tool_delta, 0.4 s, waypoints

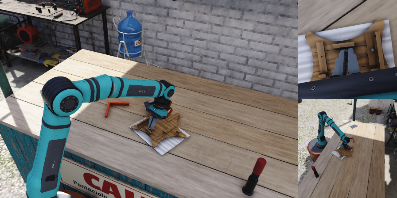R 31 927 963, -30 90 -30, -71 0 71, 6. Base. Camera 1732, 1 61 79, 100 -2 0

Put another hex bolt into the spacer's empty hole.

R499500503500500500494 B500500500
